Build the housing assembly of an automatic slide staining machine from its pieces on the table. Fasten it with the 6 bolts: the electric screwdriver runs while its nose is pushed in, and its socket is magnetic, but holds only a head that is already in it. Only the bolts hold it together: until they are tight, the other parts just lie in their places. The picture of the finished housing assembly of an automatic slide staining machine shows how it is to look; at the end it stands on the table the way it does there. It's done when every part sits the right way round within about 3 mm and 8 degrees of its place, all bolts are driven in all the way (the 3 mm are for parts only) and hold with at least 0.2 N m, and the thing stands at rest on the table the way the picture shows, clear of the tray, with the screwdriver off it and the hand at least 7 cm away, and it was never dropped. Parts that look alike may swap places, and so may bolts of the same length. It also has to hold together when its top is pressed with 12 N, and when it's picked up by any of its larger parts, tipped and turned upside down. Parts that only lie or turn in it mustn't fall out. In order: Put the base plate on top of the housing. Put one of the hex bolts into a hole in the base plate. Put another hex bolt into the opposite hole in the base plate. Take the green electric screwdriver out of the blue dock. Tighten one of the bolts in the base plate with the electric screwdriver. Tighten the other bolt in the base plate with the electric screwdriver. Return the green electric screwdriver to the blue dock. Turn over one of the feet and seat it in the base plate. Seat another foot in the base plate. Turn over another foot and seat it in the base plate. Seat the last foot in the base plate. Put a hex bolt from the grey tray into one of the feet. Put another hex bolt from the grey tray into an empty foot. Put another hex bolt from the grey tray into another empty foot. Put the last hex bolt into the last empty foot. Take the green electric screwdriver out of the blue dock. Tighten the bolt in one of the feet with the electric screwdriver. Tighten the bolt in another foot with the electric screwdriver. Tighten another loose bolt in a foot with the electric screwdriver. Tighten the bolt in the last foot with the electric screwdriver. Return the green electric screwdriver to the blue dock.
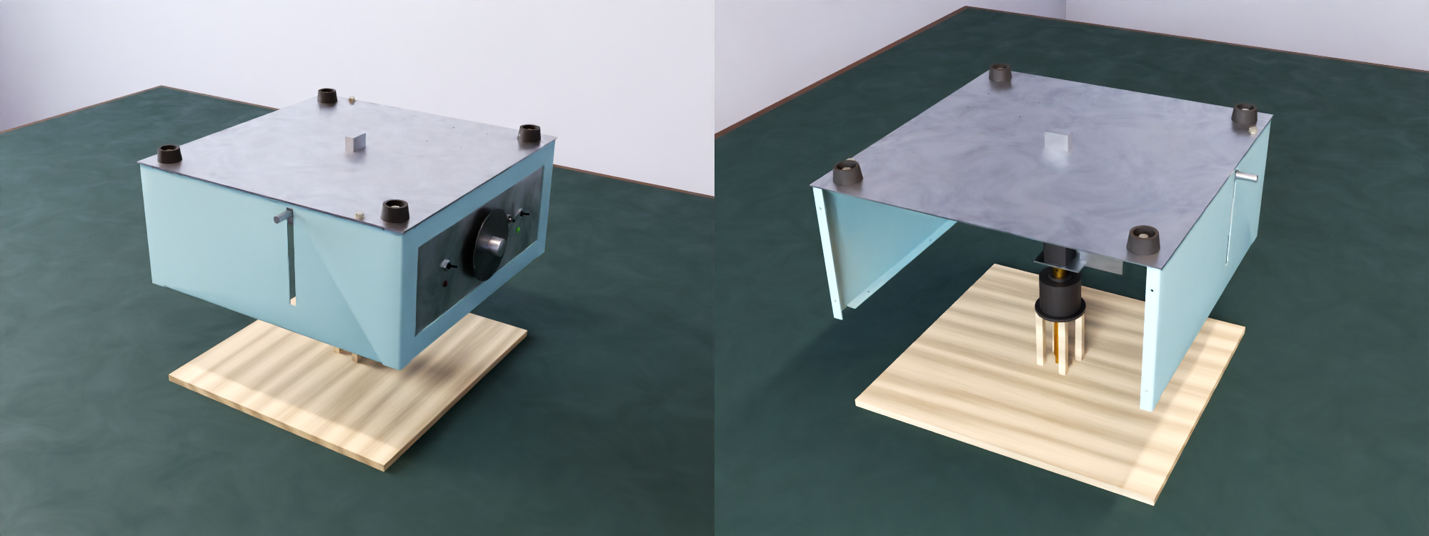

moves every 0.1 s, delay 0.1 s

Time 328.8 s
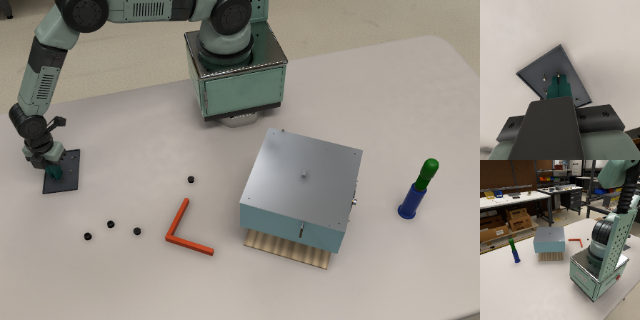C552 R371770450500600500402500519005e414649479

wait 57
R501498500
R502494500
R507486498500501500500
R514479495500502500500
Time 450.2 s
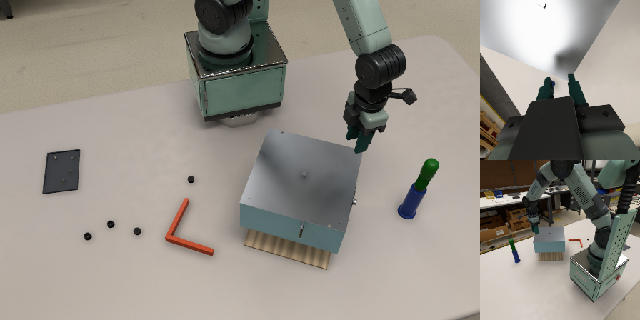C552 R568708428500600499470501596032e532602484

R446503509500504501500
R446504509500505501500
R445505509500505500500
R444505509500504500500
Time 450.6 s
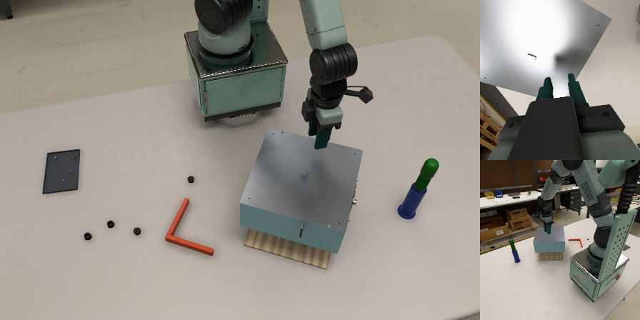C552 R546710432500600500476500597032e522596487

R445505510500504500500
R445508509501504500500
R447511507501504500500
R449516506500504501500
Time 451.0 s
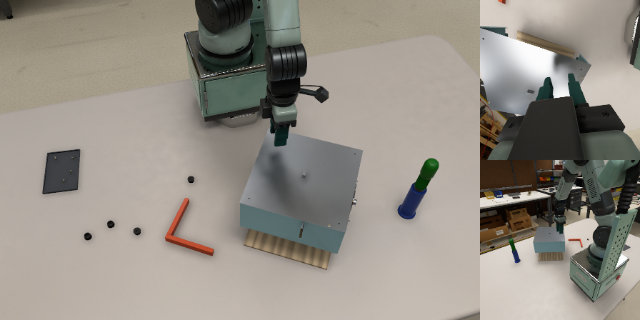C552 R523713435501600500482500598032e512592488

R449521506500504501500
R451526506500504500500
R454530506500504500500
R458533506500504500500
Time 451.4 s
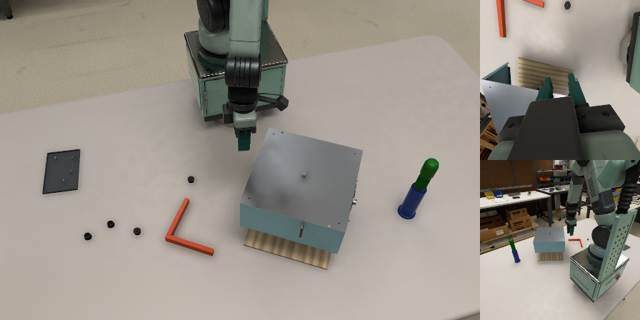C552 R502721438501600500488500599032e505594482

R459536507500503501500
R461539508500503501500
R462541508500503500500
R465542509
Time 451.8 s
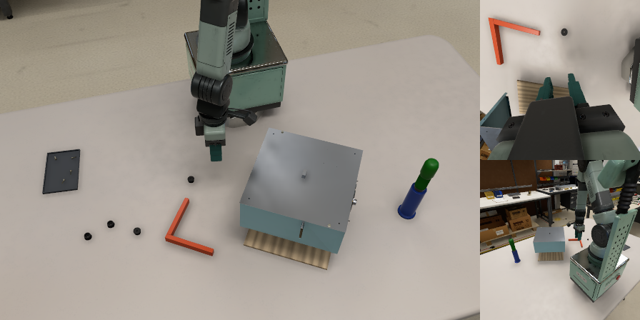C552 R485736441500600500493500600032e495601468

R468544509499502500500
R473542509
R478537509500501500500
R484528507500501500500
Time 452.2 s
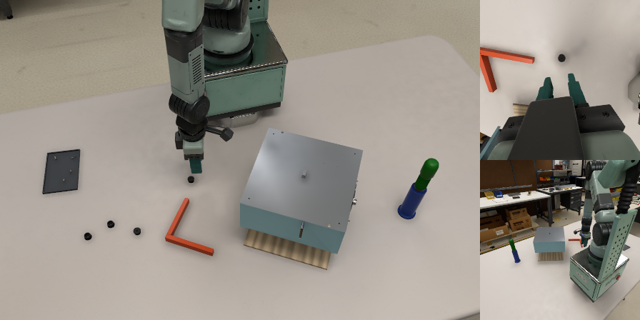C552 R472753444500600500496500600032e475614455

R490519504
R496509501
R499503500
hold
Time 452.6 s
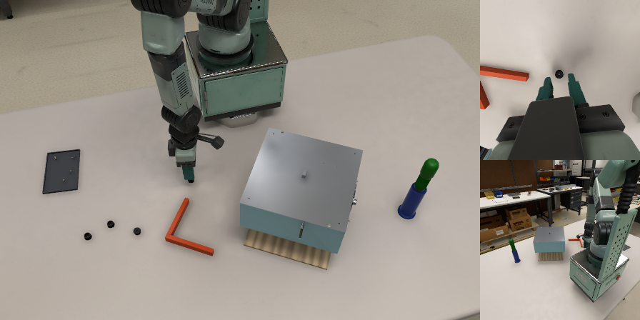C552 R468762446501600500496500600032e466622451

hold
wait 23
R500500500500500500497
R500501500500500497508
R501502500500500493497
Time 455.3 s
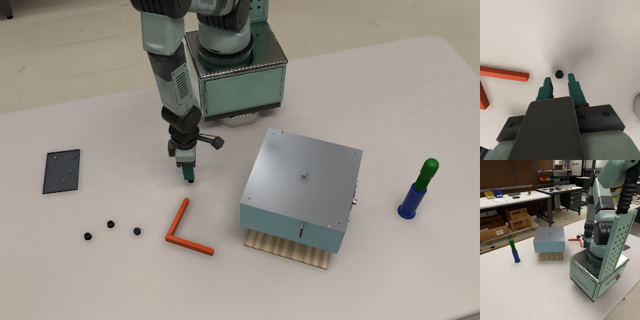C552 R468762446500600500497500600030e466622451

R501503500501500486500
R502503500501499480500
R502504500501500474500
R504504500501500470500
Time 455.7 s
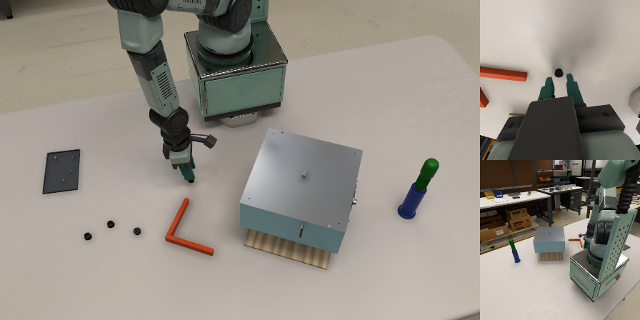C552 R468763446518598501496500600027e450625456

R503504499501500468500
R502503499501500468500
R502502499501500470503
R501502499501500471500
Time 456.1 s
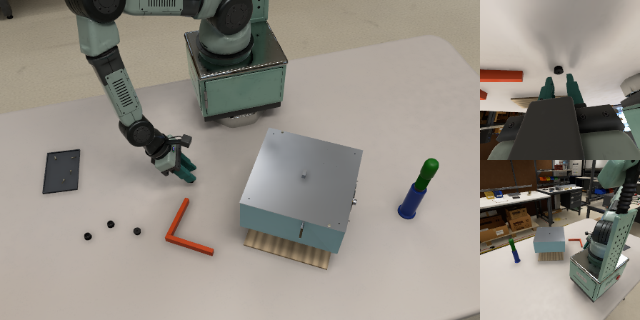C552 R469765446557582502496500600027e424640470

R501502499500500476500
R500504500500500482497
R501505500500500490500
R501506500501500495500
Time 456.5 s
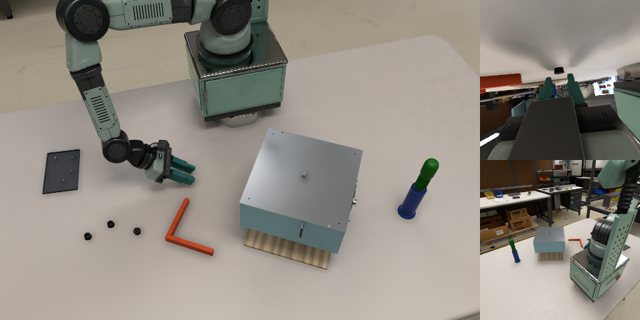C552 R470766446582558503496501600030e413657477

R500505500
R500503500500500500497
R500501501
R500500501500500500497
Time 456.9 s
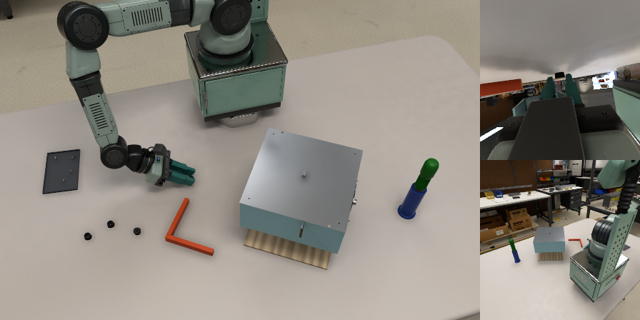C552 R470767446584554503496500600024e413661476

hold
R500501500500500500497
hold
R500500500500500500497
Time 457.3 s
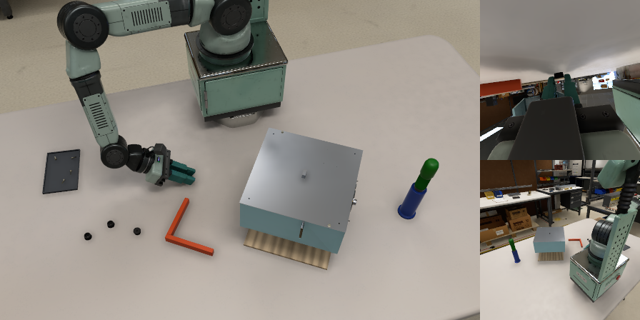C552 R470767446584554503496500600019e412661477

hold
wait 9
R500499500500500502500
R500497500500500506500e502489501
R500497500500500513500
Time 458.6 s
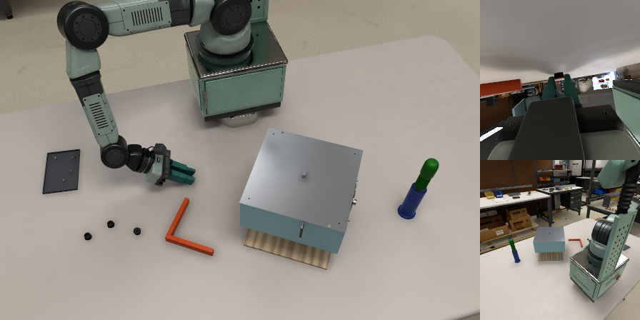C552 R470767446584555503496500600018e413661477

R500498500499500522500
R501500501499500529500
R501500501499500534500
R500502501499500534500
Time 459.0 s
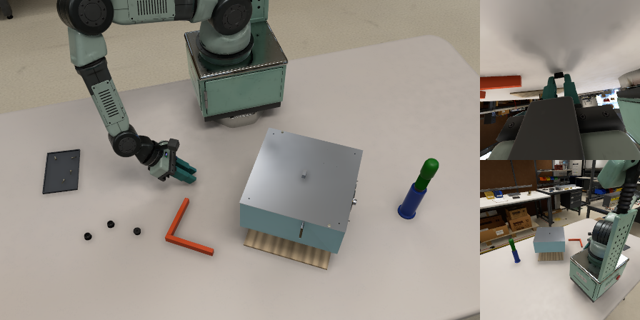C552 R470767446565576503496500600018e420646472

R500502500498500535500
R500503500498500534500
R500502499499500532500
R499503499499500523500
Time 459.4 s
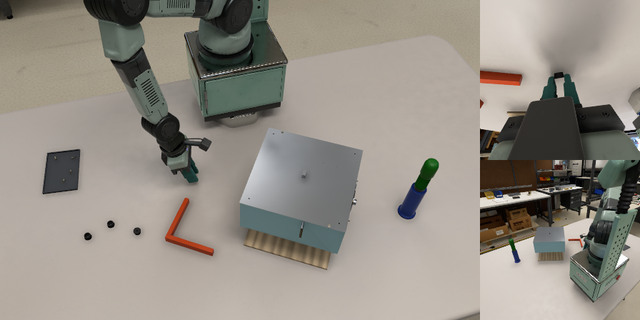C552 R470768447522597501496500600018e445630455

R500504500499500513500
R501505501500500505500
R504504500
R505504500
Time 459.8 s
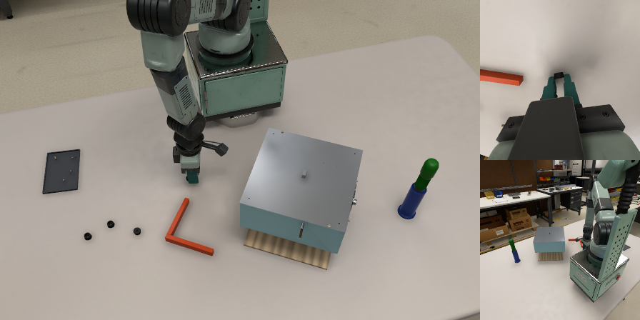C552 R470769447500600500496500600018e465629446

R506505499500500500496
R506505499500500500508
R507505499
R507505500
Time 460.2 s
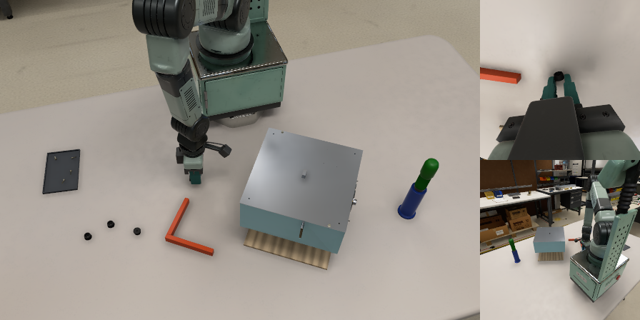C552 R472770447499600500497500600019e467630445

R506504500
hold
R502501500500500499515
R501501500500500499508
